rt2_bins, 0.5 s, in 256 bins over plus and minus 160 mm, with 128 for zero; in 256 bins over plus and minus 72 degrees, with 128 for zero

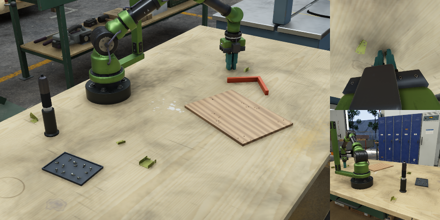R 267 469 773, -1 0 -100, -63 -78 0, 12. Camera 1064 -1059 1503, -53 70 -48, 80 59 -2

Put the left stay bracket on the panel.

0 128 128 130 128 128 128 221
